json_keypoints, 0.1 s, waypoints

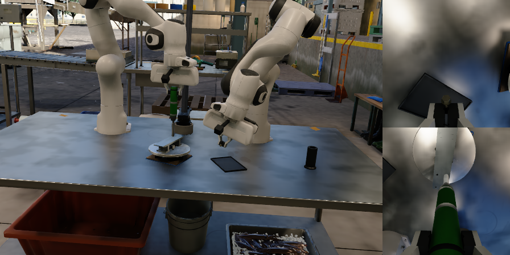R 351 -17 1034, -2 0 -100, -26 -96 0, 30. L 524 192 879, 0 -28 -96, -43 -87 25, 3. Camera 1883 149 1309, -96 -6 -27, -7 100 4
{"right": {"points": [352.8, -17.6, 1153.5, 357.5, 6.5, 1033.5, 344.4, -41.3, 1033.6]}, "left": {"points": [525.0, 225.7, 994.5, 519.6, 182.5, 882.2, 529.3, 202.2, 876.4]}}

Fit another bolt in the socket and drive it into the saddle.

{"right": {"points": [352.2, -17.1, 1151.0, 353.6, -7.5, 1030.9, 348.3, -27.1, 1031.0]}, "left": {"points": [542.7, 223.0, 1006.5, 539.8, 176.0, 895.6, 545.0, 194.3, 889.5]}}
